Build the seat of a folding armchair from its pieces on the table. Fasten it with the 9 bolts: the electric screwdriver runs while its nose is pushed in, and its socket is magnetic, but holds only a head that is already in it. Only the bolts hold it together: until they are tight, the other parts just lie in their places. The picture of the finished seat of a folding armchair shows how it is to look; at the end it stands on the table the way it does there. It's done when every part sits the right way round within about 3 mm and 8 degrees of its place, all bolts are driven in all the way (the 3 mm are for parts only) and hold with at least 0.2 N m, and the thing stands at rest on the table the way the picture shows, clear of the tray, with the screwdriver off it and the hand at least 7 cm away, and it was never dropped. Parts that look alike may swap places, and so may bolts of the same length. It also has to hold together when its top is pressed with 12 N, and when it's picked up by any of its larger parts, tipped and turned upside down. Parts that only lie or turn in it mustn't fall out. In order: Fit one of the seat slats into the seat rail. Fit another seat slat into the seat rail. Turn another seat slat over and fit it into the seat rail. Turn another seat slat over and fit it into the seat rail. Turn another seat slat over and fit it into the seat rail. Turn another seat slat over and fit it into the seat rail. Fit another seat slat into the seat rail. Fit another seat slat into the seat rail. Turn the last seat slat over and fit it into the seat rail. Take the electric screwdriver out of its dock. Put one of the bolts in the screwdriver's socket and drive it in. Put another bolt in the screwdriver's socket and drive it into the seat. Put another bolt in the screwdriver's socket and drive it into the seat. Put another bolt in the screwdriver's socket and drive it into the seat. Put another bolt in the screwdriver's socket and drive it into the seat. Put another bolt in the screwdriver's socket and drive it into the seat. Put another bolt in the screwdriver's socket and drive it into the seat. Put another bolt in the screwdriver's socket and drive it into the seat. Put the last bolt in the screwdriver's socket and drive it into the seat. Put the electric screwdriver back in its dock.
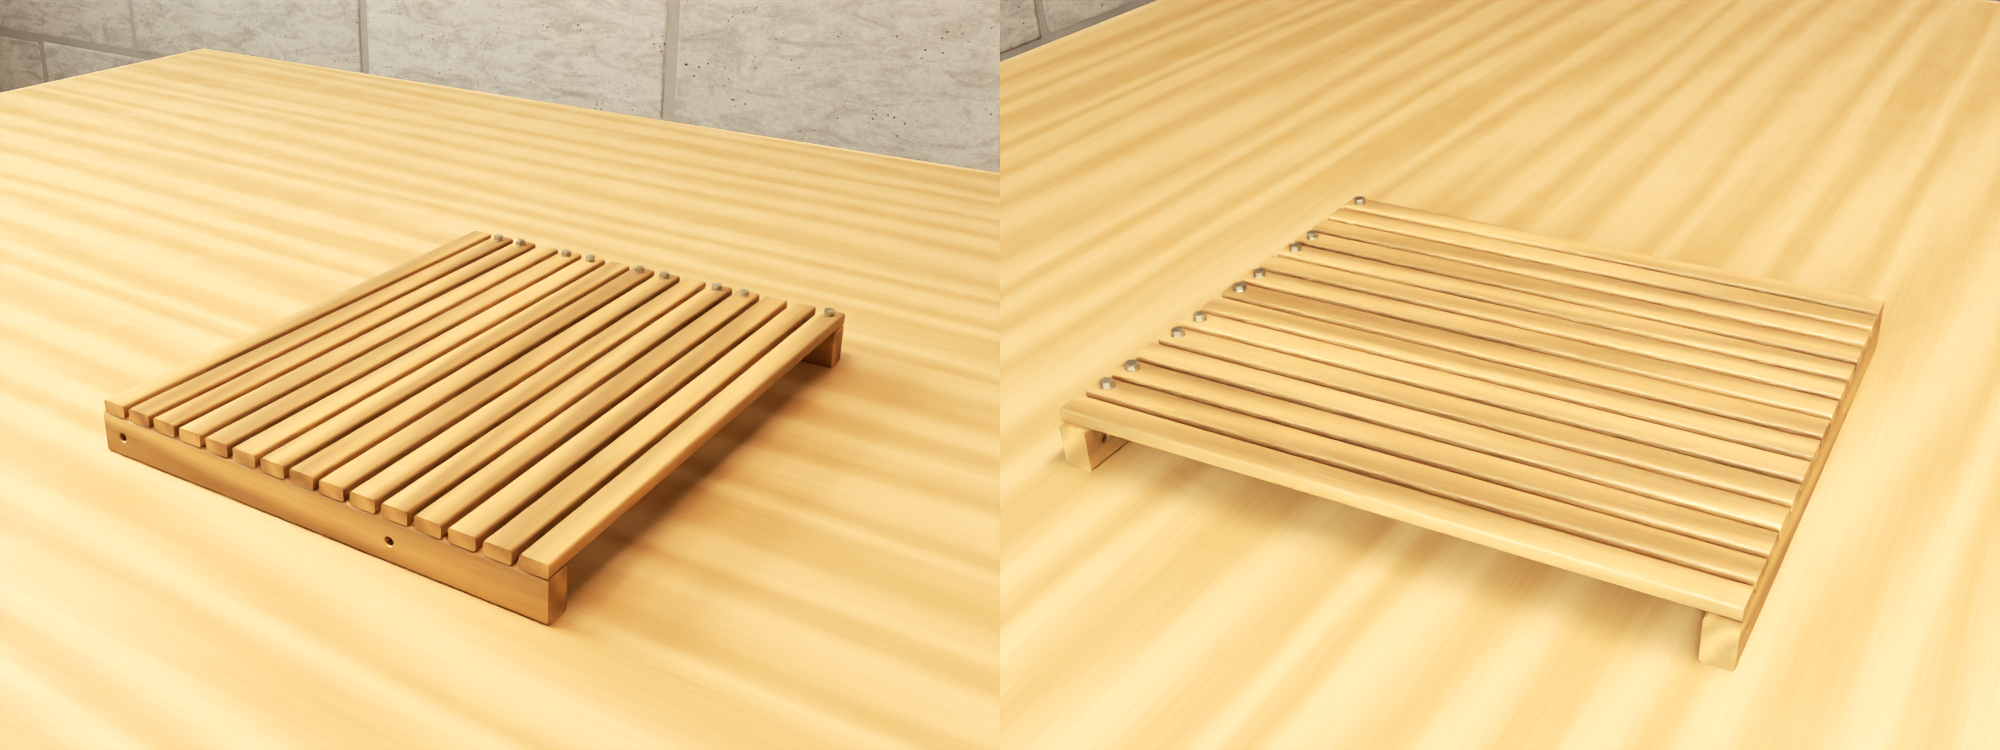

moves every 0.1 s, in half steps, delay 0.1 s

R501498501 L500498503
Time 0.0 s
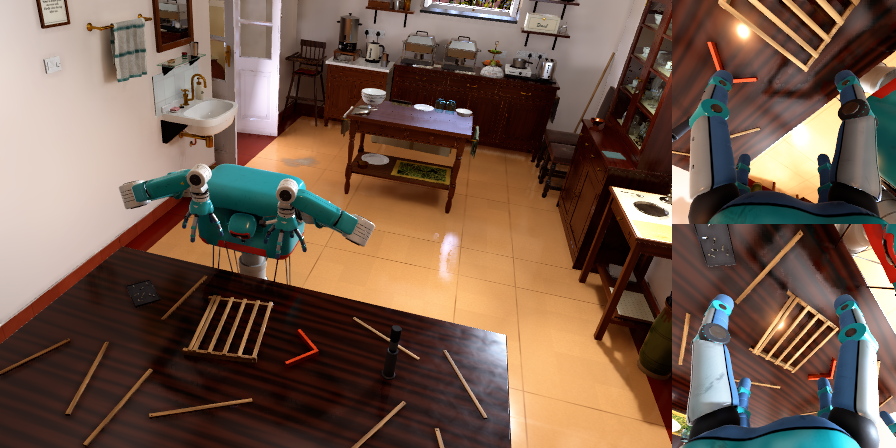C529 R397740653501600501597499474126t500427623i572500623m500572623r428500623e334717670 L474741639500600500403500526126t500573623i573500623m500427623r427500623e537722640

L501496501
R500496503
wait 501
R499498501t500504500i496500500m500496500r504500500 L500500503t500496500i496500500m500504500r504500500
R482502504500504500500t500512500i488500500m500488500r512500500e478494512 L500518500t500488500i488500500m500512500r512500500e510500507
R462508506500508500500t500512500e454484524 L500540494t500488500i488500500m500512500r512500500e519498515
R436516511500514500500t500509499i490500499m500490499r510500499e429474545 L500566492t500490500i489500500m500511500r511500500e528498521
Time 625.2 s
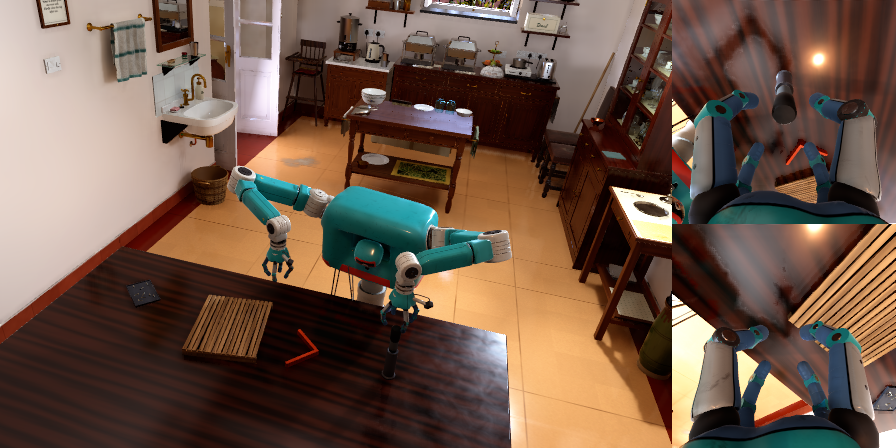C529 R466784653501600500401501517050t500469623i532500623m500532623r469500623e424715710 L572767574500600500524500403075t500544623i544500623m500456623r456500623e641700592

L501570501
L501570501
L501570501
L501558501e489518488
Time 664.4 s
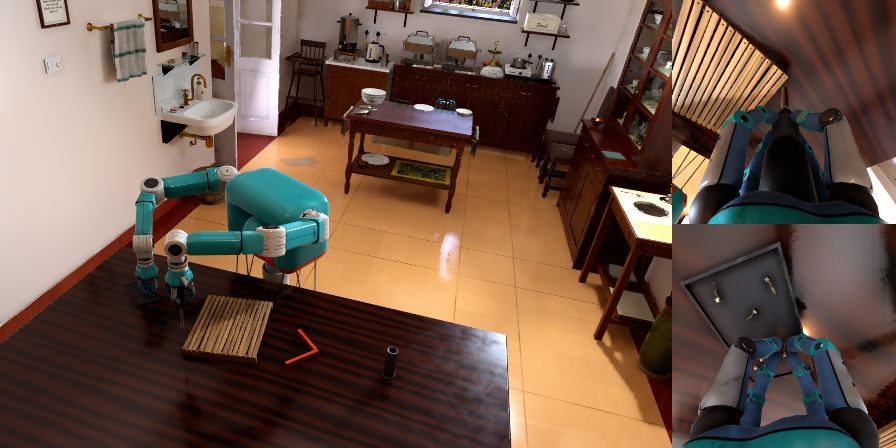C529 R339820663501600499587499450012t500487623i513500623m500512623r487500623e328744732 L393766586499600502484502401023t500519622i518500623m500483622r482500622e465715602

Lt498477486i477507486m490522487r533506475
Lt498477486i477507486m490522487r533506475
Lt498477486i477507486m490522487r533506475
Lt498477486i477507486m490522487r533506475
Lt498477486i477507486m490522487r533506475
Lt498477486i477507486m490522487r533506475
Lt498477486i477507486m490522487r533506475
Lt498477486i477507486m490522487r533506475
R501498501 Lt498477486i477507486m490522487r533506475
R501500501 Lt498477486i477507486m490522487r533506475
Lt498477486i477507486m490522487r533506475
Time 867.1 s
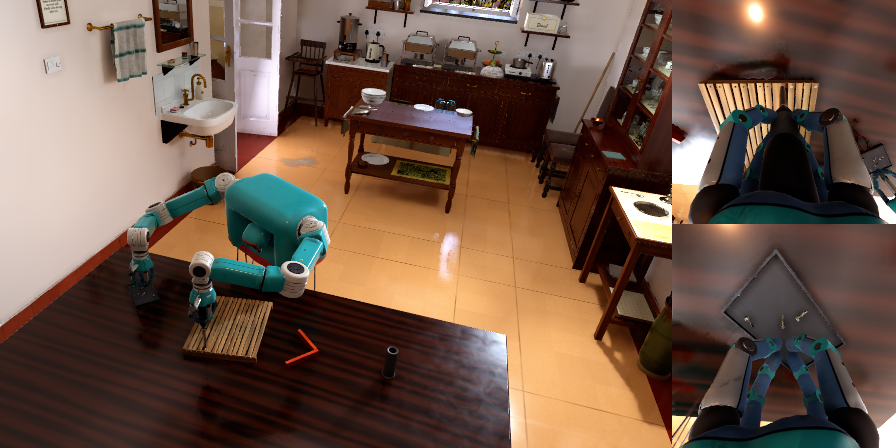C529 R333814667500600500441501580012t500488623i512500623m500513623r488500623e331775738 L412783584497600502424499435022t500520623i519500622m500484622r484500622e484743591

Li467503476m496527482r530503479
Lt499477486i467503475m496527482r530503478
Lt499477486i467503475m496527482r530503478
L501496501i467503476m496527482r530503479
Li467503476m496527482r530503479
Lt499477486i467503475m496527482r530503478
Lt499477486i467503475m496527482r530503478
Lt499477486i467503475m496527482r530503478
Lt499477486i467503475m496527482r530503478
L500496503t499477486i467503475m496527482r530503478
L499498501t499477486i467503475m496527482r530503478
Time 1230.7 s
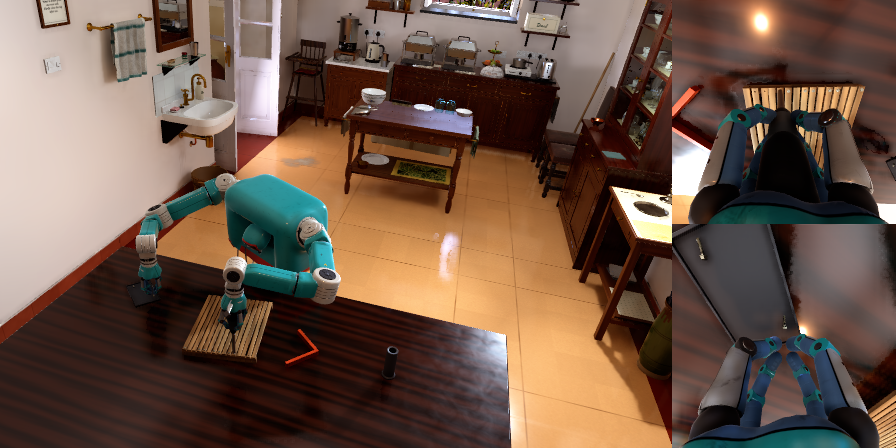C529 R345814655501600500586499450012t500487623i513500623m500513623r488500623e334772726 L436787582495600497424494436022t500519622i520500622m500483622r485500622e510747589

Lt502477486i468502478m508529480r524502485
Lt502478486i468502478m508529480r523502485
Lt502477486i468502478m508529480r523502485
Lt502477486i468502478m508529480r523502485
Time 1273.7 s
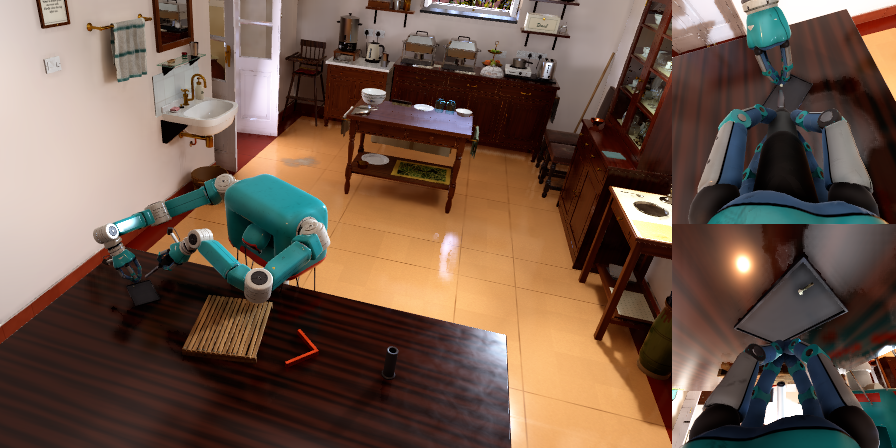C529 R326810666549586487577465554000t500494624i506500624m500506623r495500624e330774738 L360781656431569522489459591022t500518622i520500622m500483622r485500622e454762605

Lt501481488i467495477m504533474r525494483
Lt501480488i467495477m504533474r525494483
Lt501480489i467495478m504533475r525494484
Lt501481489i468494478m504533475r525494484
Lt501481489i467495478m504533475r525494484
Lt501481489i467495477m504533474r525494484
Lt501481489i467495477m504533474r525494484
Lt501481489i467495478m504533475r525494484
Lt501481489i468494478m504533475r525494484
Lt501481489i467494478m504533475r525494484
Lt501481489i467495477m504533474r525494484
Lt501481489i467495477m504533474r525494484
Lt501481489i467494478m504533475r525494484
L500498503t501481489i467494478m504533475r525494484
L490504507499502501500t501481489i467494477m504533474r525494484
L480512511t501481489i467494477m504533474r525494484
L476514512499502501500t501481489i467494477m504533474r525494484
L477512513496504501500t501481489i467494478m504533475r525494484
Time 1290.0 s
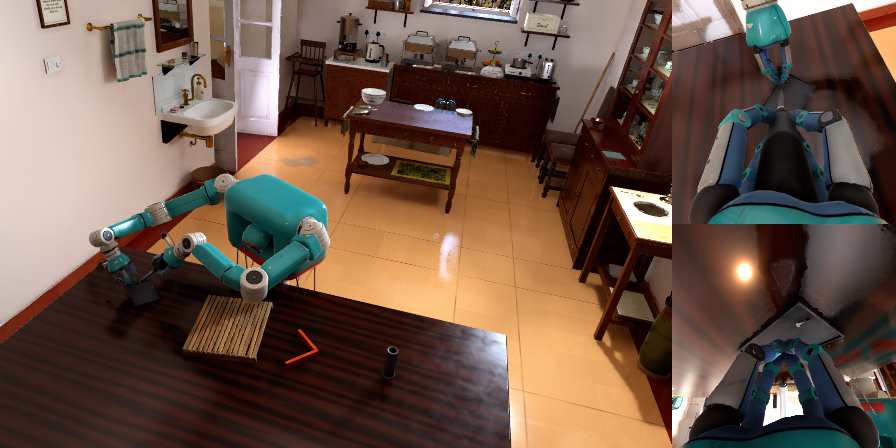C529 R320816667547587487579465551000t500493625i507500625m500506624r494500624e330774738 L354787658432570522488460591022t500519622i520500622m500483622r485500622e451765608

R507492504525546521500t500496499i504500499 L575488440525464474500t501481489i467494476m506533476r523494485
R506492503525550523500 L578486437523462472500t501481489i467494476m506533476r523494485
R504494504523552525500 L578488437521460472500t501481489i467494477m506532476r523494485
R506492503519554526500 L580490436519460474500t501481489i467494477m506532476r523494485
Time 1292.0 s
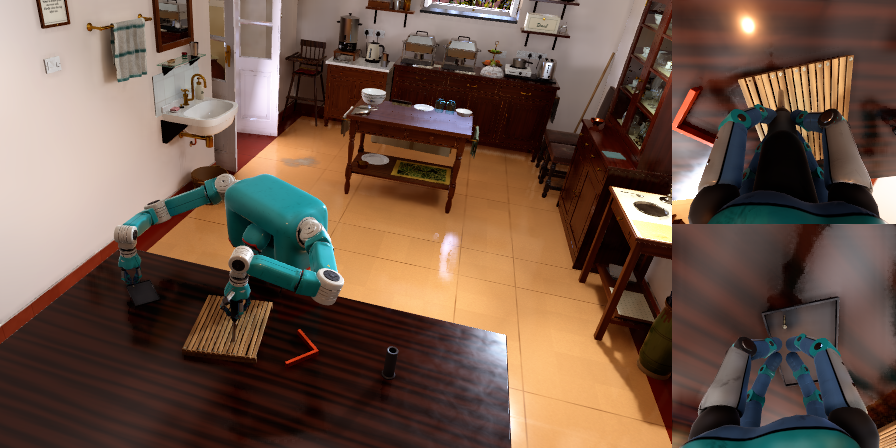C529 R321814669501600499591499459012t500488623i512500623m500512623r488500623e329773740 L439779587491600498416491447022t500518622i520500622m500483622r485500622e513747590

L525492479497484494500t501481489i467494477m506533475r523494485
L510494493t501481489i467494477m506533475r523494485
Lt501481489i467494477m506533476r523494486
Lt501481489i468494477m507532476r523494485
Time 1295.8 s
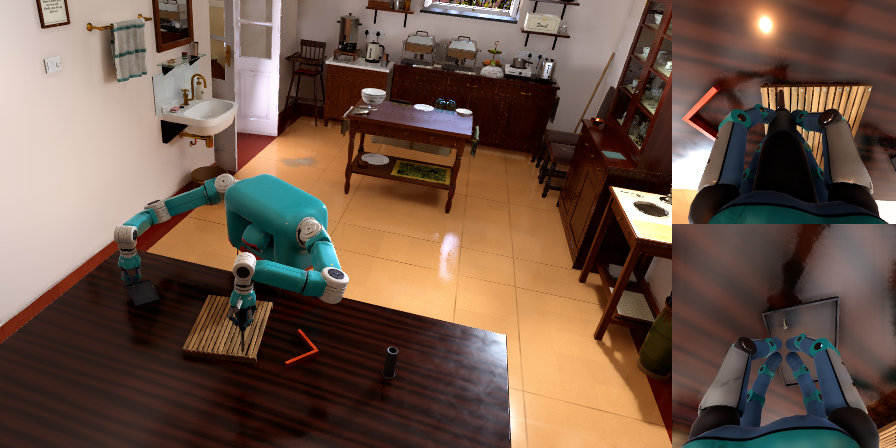C529 R321814669501600499591499459012t500488623i512500623m500512623r488500623e329773740 L444781580496600496424494436022t500518622i520500622m500483622r485500622e516746590

Lt502481489i467495477m507532476r522494486
Lt502481489i467495477m507532476r522494486
Lt502481489i467495477m507532476r522494486
Lt502481489i467495477m507532476r522494486
Lt502481489i467495477m507532477r522494487
Lt502481489i467495477m507532477r522494487
Lt502481489i467495477m507532476r522494486
Lt502481489i467495477m507532476r522494486
Lt502481489i467495477m507532477r522494487
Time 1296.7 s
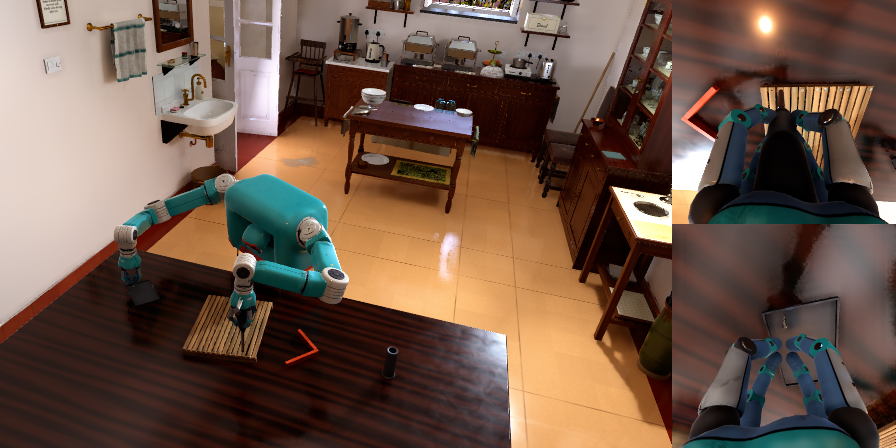C529 R321814669501600499591499459012t500488623i512500623m500512623r488500623e329773740 L444782580496600496424494436022t500518622i520500622m500483622r485500622e516746590

Lt502481489i467495477m507532477r522494487
Lt502481489i467495477m507532477r522494487
Lt502481489i467495477m507532476r522494486
Lt502481489i467495477m507532476r522494486
Lt502481489i467495477m507532477r522494487
Lt502481489i467495477m508532477r522494487
Lt502481489i467495477m508532477r522494487
Lt502481489i467495477m508532477r522494487
Lt502481489i467495477m508532477r522494487
Lt502481489i467495477m508532477r522494487
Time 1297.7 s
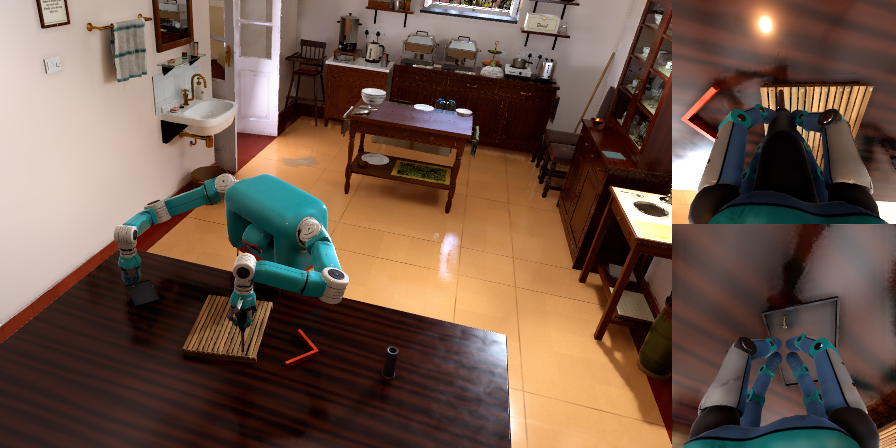C529 R321814669501600499591499459012t500488623i512500623m500512623r488500623e329773740 L444782580496600496424494436022t500518622i520500622m500483622r485500622e516746590

Lt502481489i467495477m508532477r522494487
Lt502481489i467495477m508532477r521494487
Lt502481489i467495477m508532477r521494487
L503496503t502481489i467495477m508532477r521494487
Lt502481489i467495477m508532477r521494487
L503498503t502481489i467495477m508532477r521494487
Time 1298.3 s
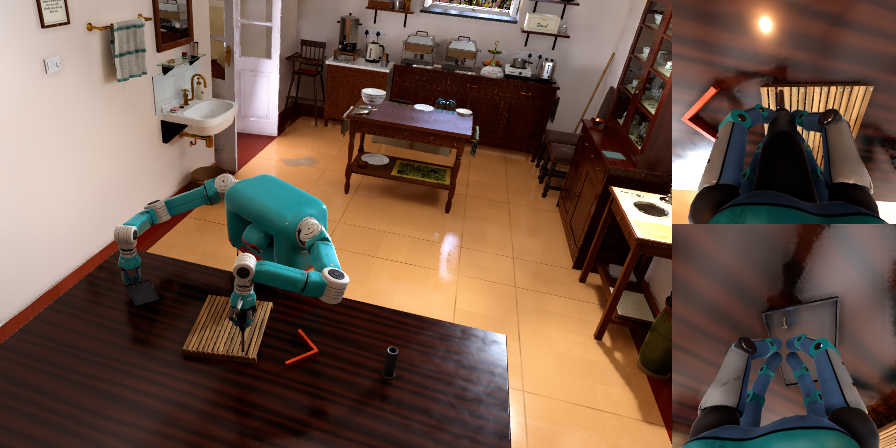C529 R321814669501600499591499459012t500488623i512500623m500512623r488500623e329773740 L444782581496600496424494436022t500518622i520500622m500483622r485500622e516746590

L501498504t502481489i467495477m508532477r521494487
Lt502481489i467495477m508532477r521494487
L500498503t502481489i467495477m508532477r521494487
Lt502481489i467495477m508532477r521494487
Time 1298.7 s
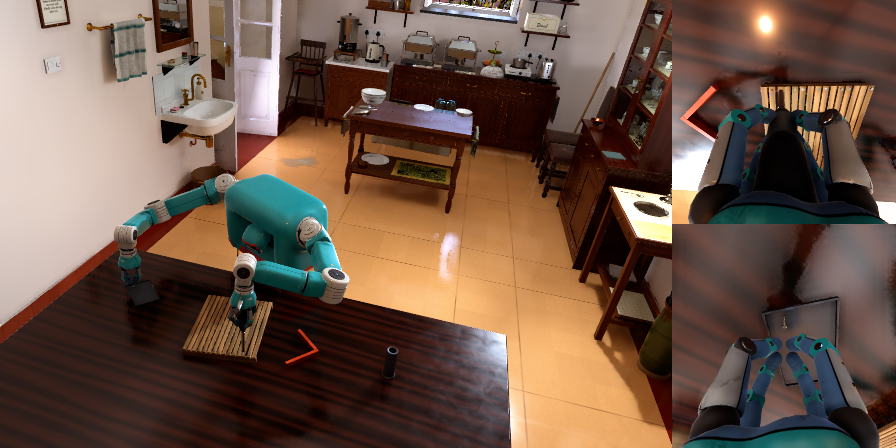C529 R321814669501600499591499459012t500488623i512500623m500512623r488500623e329773740 L444782581496600496424494436022t500518622i520500622m500483622r485500622e516747590

L503500503t502481489i467495477m508532477r521494487
L503500503t502481489i467495477m508532477r521494487
L501498501t502481489i467495477m508532477r521494487
L500500500t502481489i467495477m508532477r521494487
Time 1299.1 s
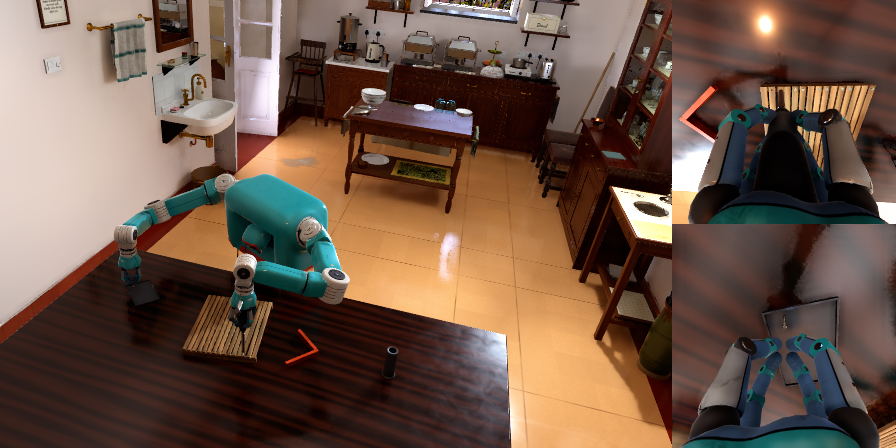C529 R321814669501600499591499459012t500488623i512500623m500512623r488500623e329773740 L445783581496600496424494436022t500518622i520500622m500483622r485500622e517747590

Lt502481489i467495477m508532477r521494487
Lt502481489i467495477m508532477r521494487
Lt502481489i467495477m508532477r521494487
Lt502481489i467495477m508532477r521494487
Lt502481489i467495477m508532477r521494487
Lt502481489i467495477m508532477r521494487
Lt502481489i467495477m508532477r521494487
Lt502481489i467495477m508532477r521494487
L501496501t502481489i467495477m508532477r521494487
L501498501t502481489i467495477m508532477r521494487
L504498502t502481489i467495477m508532477r521494487
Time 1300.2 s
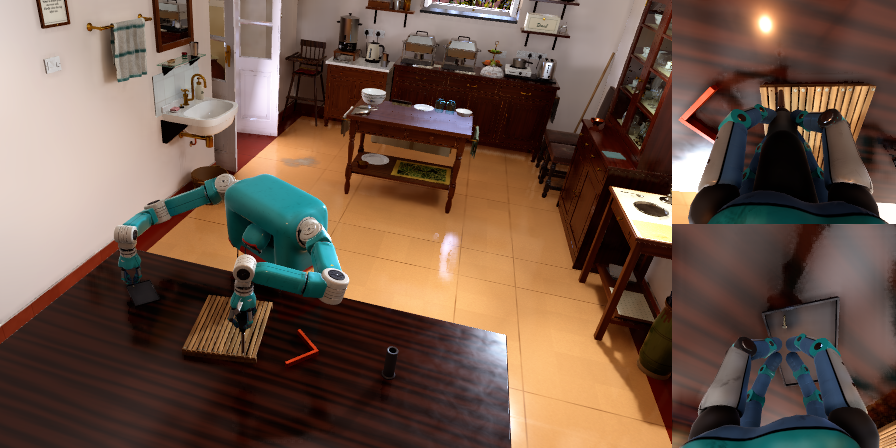C529 R321814669501600499591499459012t500488623i512500623m500512623r488500623e329773740 L444784581496600496424494436022t500519622i520500622m500483622r485500622e516747590

L504498502t502481489i467495477m508532477r521494487
Lt502481489i467495477m508532477r521494487
L501498501t502481489i467495477m508532477r521494487
L501500501t502481489i467495477m508532477r521494487
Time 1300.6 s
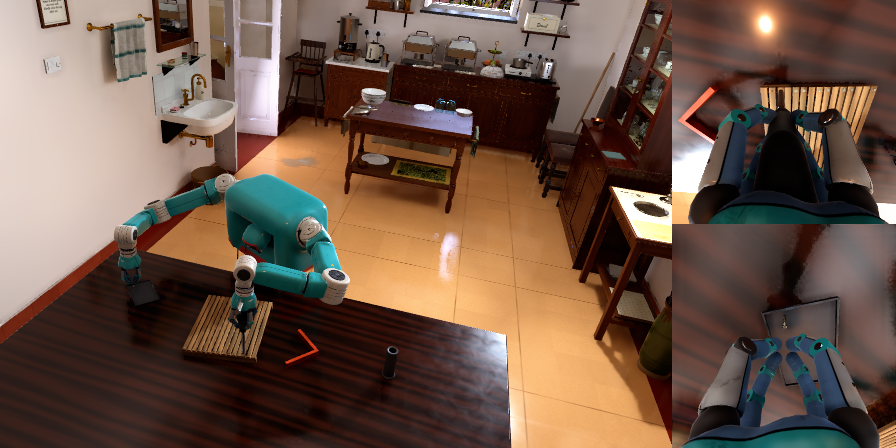C529 R321814669501600499591499459012t500488623i512500623m500512623r488500623e329773740 L445784581496600496424494436022t500519622i520500622m500483622r485500622e517747591

L501500501t502481489i467495477m508532477r521494487
L503500503t502481489i467495477m508532477r521494487
L503500503t502481489i467495477m508532477r521494487
L501500501t502481489i467495476m508532477r521494487
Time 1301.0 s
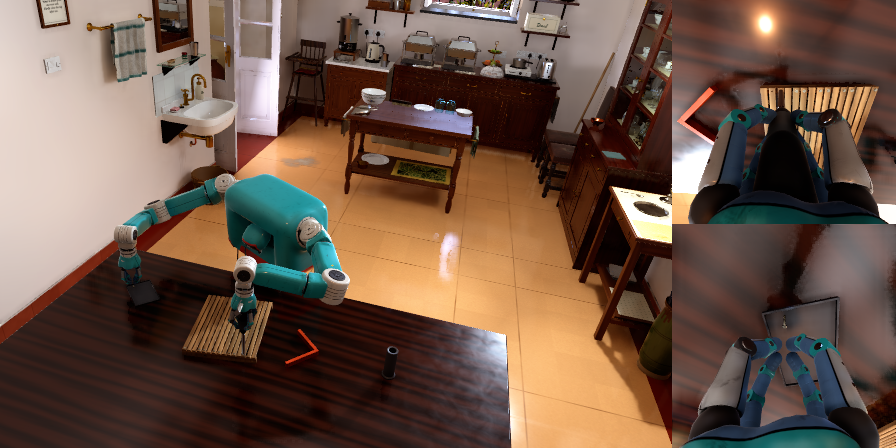C529 R321814669501600499591499459012t500488623i512500623m500512623r488500623e329773740 L445785581496600496424494436022t500519622i520500622m500483622r485500622e517748591

Lt502481489i467495476m508532477r521494487
Lt502481489i467495476m508532477r521494487
L501500501t502481489i468495477m508531478r521494487
Lt502481489i468495477m508531478r521494487
Lt502481489i467495477m508532477r521494487
Lt502481489i467495477m508532477r521494487
Lt502481489i468495477m508532477r521494487
Lt502481489i468495477m508531478r521494487
Lt502481489i468495477m508531478r521494487
Lt502481489i467495477m508532477r521494487
Lt502481489i467495477m508532477r521494487
Lt502481489i468495477m508532477r521494487
Lt502481489i468495477m509531478r521494487
Lt502481489i468495477m509531478r521494487
Lt502481489i467495477m509532477r521494487
Lt502481489i467495477m508532477r521494487
Lt502481489i468495477m509532477r521494487
Lt502481489i468495477m509531478r521494487
Lt502481489i468495477m509531478r521494487
Lt502481489i468495477m509532477r521494487
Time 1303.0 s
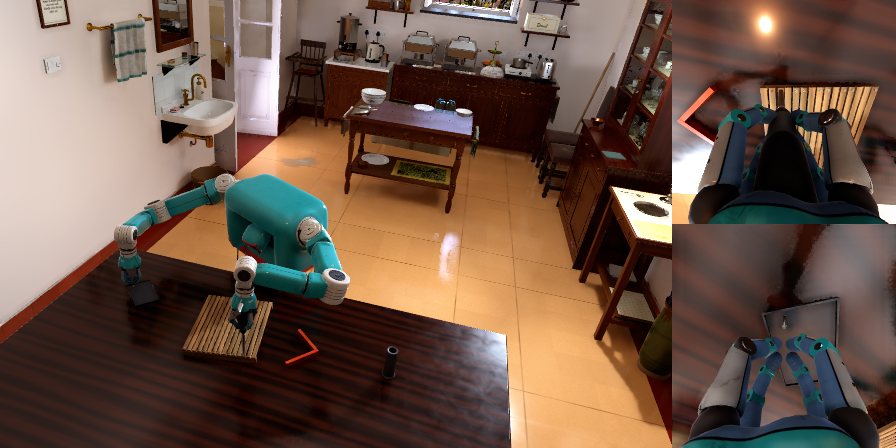C529 R321814669501600499591499459012t500488623i512500623m500512623r488500623e329773740 L445785581496600496424494436022t500518622i520500622m500483622r485500622e517748591

Lt502481489i468495477m509532477r521494487
Lt502481489i468495477m509531478r521494488
Lt502481489i468495477m509531478r520494488
Lt502481489i468495477m509532477r521494487
Lt502481489i468495477m509532477r521494487
Lt502481489i468495477m509531478r521494488
Lt502481489i468495477m509531478r521494487
Lt502481489i468495477m509532477r521494487
Lt502481489i468495477m509532477r521494487
Lt502481488i468495477m509531477r521494487
Lt502481489i468495477m509531478r521494487
Lt502481489i467495477m509531478r521494487
Lt502481489i468495477m509532477r521494487
Lt502481489i468495477m509532477r521494487
Lt502481489i468495477m509531478r521494487
Lt502481489i468495477m509531478r521494487
Lt502481489i468495477m509531477r521494487
Lt502481489i468495477m509532477r521494487
Lt502481489i468495477m509532477r521494487
Lt502481489i468495477m509531478r521494487
Lt502481489i468495477m509531478r521494487
Lt502481489i468495477m509531478r521494487
Lt502481489i468495477m509532477r521494487
Lt502481489i468495477m509532477r521494487
Lt502481489i468495477m509531478r521494487
Lt502481489i468495477m509531478r521494487
Lt502481489i468495477m509531478r521494487
Lt502481489i468495477m509532477r521494487
Lt502481489i468495477m509532477r521494487
Lt502481489i468495477m509531478r521494487
Lt502481489i468495477m509531478r521494487
Lt502481489i468495477m509531478r521494487
Lt502481489i468495477m509532477r521494487
Lt502481489i468495477m509532477r521494487
Lt502481489i468495477m509531478r521494487
Lt502481489i468495477m509531478r521494487
Lt502481489i468495477m509531478r521494487
Lt502481489i468495477m509532477r521494487
Lt502481489i468495477m509532477r521494487
Lt502481489i468495477m509531478r521494487
Lt502481489i468495477m509531478r521494487
Lt502481489i468495477m509531478r521494487
L501498501t502481489i468495477m509532477r521494487
L501496501t502481489i468495477m509532477r521494487
L503494500t502481489i468495478m509531478r521494487
L504494502t502481489i468495478m509531478r521494487
Lt502481489i468495477m509532477r521494487
L501496501t502481489i468495478m509532477r521494487
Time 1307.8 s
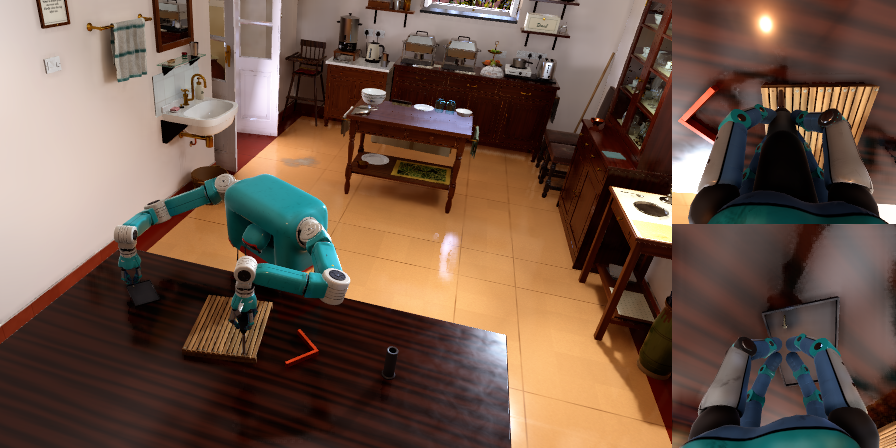C529 R321814669501600500591499459012t500488623i512500623m500512623r488500623e329773740 L445785581496600496424494436022t500518622i520500622m500483622r485500622e517747591

L501498501t502481489i468495478m509532478r521494487
L501500501t502481489i468495478m509531478r521494487
Lt502481489i468495477m509532477r521494487
Lt502481489i468495477m509532477r521494487
Lt502481489i468495478m509531478r521494487
Lt502481489i468495478m509531478r521494487
Lt502481489i468495477m509531477r521494487
Lt502481489i468495477m509532477r521494487
Lt502481489i468495477m509531477r521494487
Lt502481489i468495478m509531478r521494487
Lt502481489i468495478m509531478r521494487
Lt502481489i468495477m509532477r521494487
Lt502481489i468495477m509532477r521494487
Lt502481489i468495477m509531478r521494487
Lt502481489i468495478m509531478r521494487
Lt502481489i468495478m509531478r521494487
Lt502481489i468495477m509532477r521494487
Lt502481489i467495477m509531478r521494487
Lt502481489i468495477m509531478r521494487
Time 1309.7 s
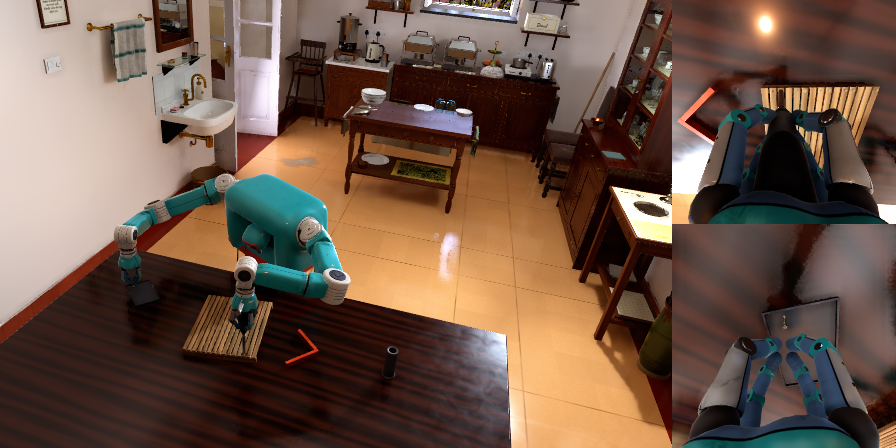C529 R321814669501600499591499459012t500488623i512500623m500512623r488500623e329773740 L445785581496600496424494436022t500518622i520500622m500483622r485500622e518748591

Lt502481489i468495477m509531478r521494487
Lt502481489i468495477m509531478r521494487
Lt502481489i468495477m509532477r521494487
Lt502481489i468495477m509532477r521494487
Lt502481489i468495477m509531478r521494487
Lt502481489i468495477m509531478r521494487
Lt502481489i468495477m509531478r521494487
Lt502481489i468495477m509532478r521494487
Lt502481489i468495477m509532478r521494487
Lt502481489i468495477m509531478r521494487
Lt502481489i468495477m509531478r521494487
Lt502481489i468495477m509531478r521494487
Lt502481489i468495477m509531478r521494487
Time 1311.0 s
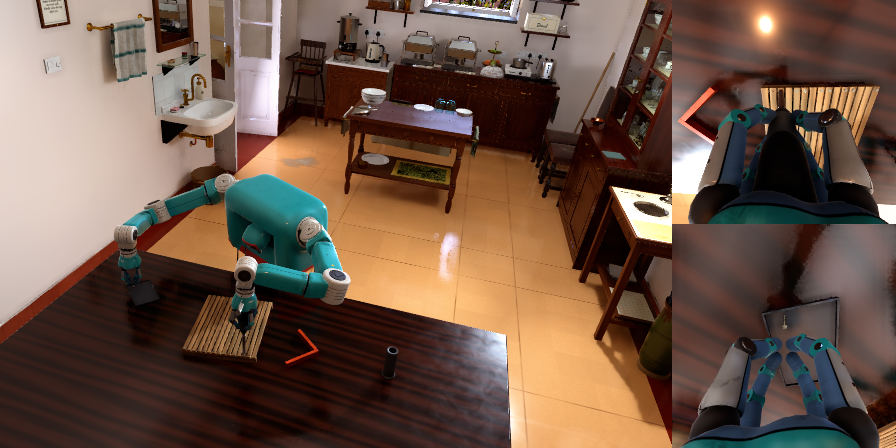C529 R321814669501600499591499459012t500488623i512500623m500512623r488500623e329773740 L445785581496600496424494436022t500518622i520500622m500483622r485500622e518748591

Lt502481489i468495477m509531478r521494487
Lt502481489i468495477m509531478r521494487
Lt502481489i468495477m509531478r521494487
Lt502481489i468495477m509531478r521494487
Lt502481489i468495477m509531478r521494487
Lt502481489i468495477m509531478r521494487
L501502501t502481489i468495477m509531478r521494487
L500504500t502481489i468495477m509531478r521494487
L500506500t502481489i467495477m509531478r521494487
Lt502481489i468495477m509531478r521494487
Lt502481489i468495477m509531479r521494487
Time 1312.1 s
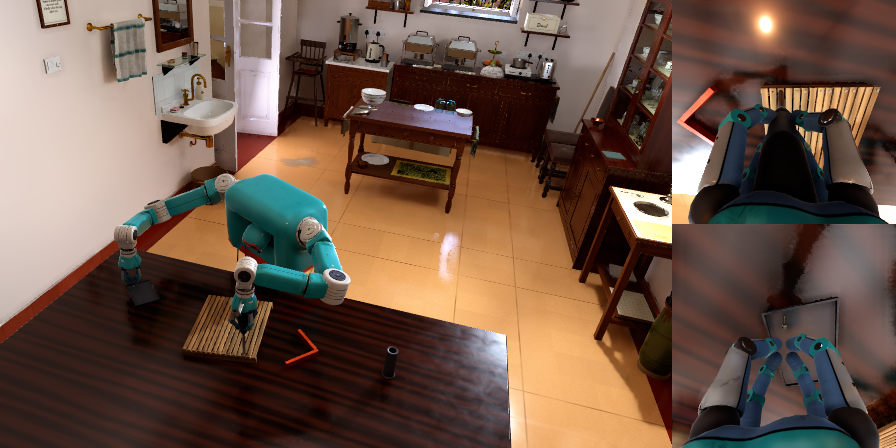C529 R321814669501600499591499459012t500488623i512500623m500512623r488500623e329773740 L445786581496600496424494436022t500518622i519500622m500483622r485500622e517748591

L500506500t502481489i468495477m509531479r521494487
Lt502481489i468495477m509531478r521494486
L503506500t502481490i468495478m509530479r521494487
Lt502481490i468495478m509530479r521494487
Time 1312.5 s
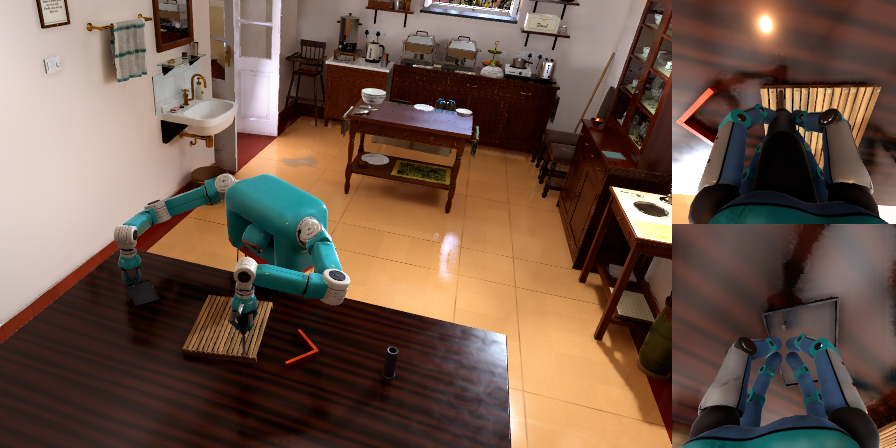C529 R321814669501600499591499459012t500488623i512500623m500512623r488500623e329773740 L445786581496600496424494436022t500518622i519500622m500483622r485500622e517748591

L503506500t502481489i468495477m509531478r521494487
Lt502481489i468495477m509531478r521494487
L501506501t502481489i468495477m509531478r521494487
Lt502481489i468495478m509531479r521494487
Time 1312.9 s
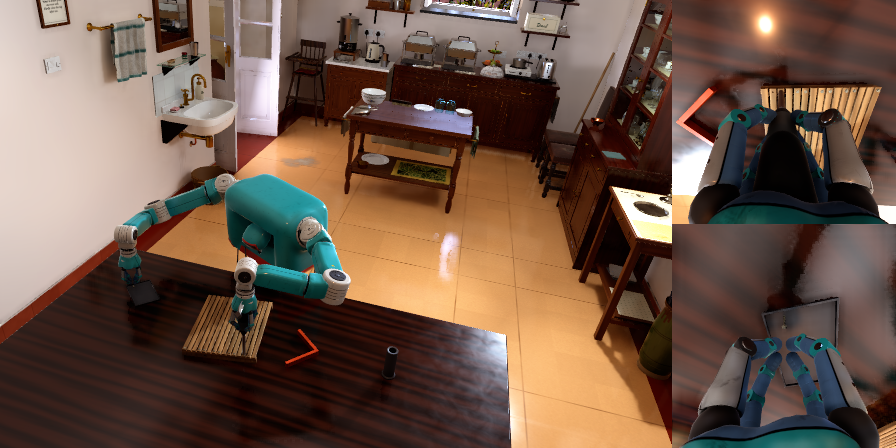C529 R321814669501600499591499459012t500488623i512500623m500512623r488500623e329773740 L445786581496600496424494436022t500518622i519500622m500483622r485500622e518748591

L499508501t502481489i468495477m509531478r521494487
Lt502481489i468495477m509531478r521494487
L500506500t502481489i468495478m509530479r521494487
L501506499t502481489i468495478m509530479r521494487
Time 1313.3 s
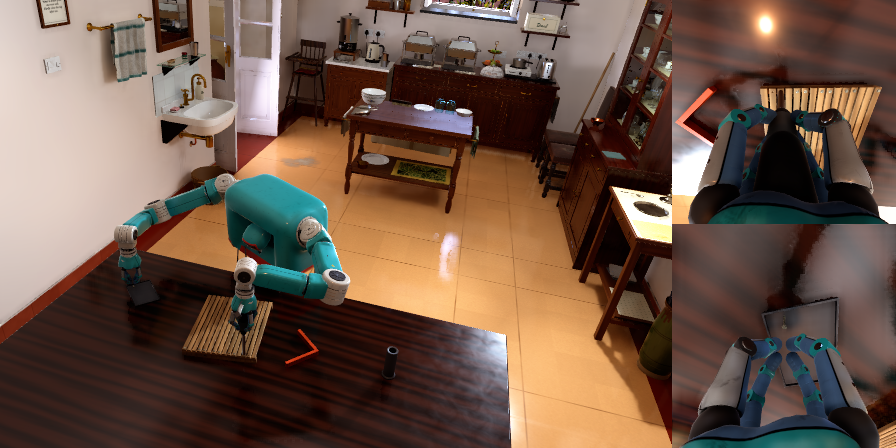C529 R321814669501600499591499459012t500488623i512500623m500512623r488500623e329773740 L445787581496600495424494436022t500518622i520500622m500483622r486500622e517748591

Lt502481489i468495478m509531479r521494487
L503506500t502481489i468495478m509531479r521494487
Lt502481489i468495478m509530479r521494487
Lt502481489i468495478m509531479r521494487
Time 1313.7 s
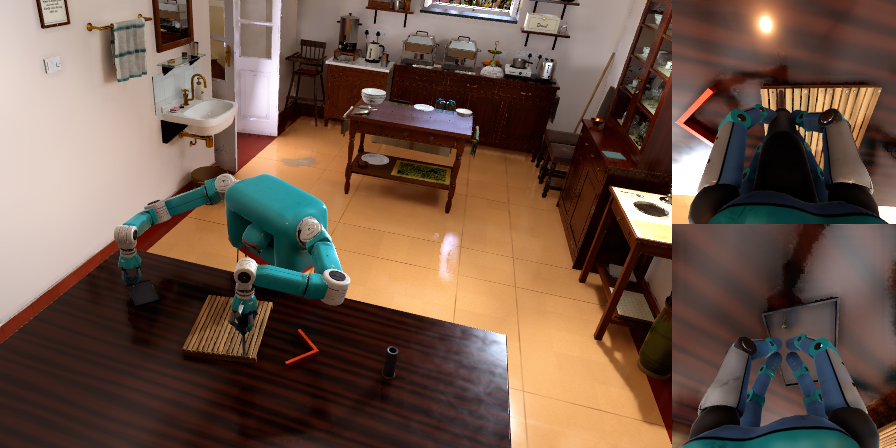C529 R321814669501600499591499459012t500488623i512500623m500512623r488500623e329773740 L445787581496600496424494436022t500518622i519500622m500483622r485500622e518748591

Lt502481489i468495477m509531478r521494487
Lt502481489i468495477m509531478r521494487e500512500
Lt502481489i468495478m509530479r521494487
Lt502481489i468495478m509530479r521494487
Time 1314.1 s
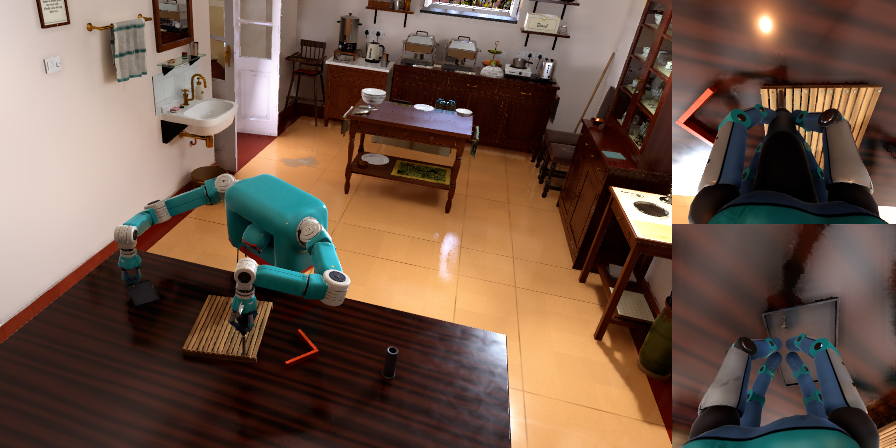C529 R321814669501600499591499459012t500488623i512500623m500512623r488500623e329774740 L445787581496600496424494436022t500518622i519500622m500483622r485500622e518749591

L503506503499500501500t502481489i468495478m509531479r521494487
L507508507494500505500t502481489i468495477m509531478r521494487
L510510507493500507500t502481489i468495477m509531478r521494487
L510510507494500505500t502481489i468495477m509530479r521494487
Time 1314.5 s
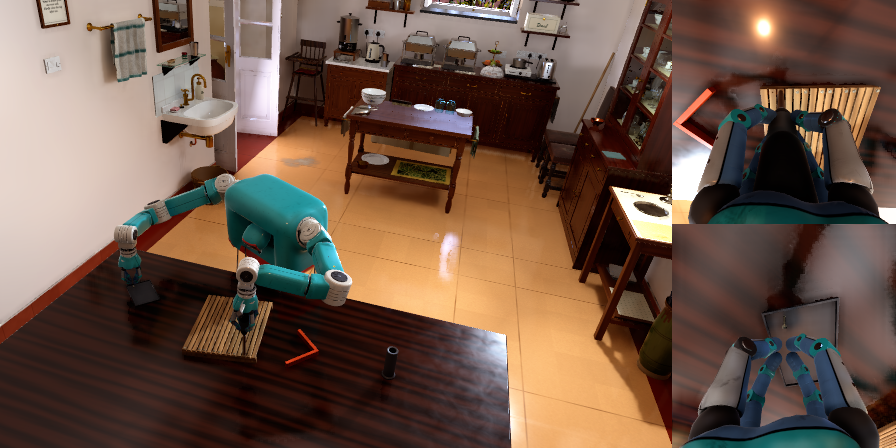C529 R321814669501600499591499459012t500488623i512500623m500512623r488500623e329774740 L446787582494600493424490436022t500518622i519500622m500483622r485500622e519749591

Lt502481489i468495477m509530479r521494487
L503510500500500503500t502481489i468495478m509530479r521494487
Lt502481489i468495478m509530479r521494487
L501510501500500500500t502481489i468495477m509530479r521494487
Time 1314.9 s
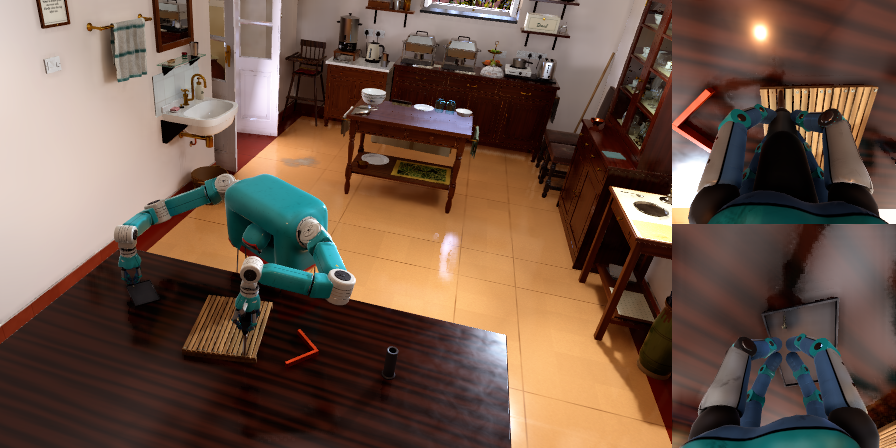C529 R321814669501600499591499459012t500488623i512500623m500512623r488500623e329774740 L447787582491599491424487436022t500518622i519500622m500483622r485500622e522749592

L500510500t502481489i468495478m509530479r521494487
Lt502481489i468495478m509530479r521494487
L501512499t502481489i468495478m509530479r521494487
Lt502481489i468495477m509530479r521494487
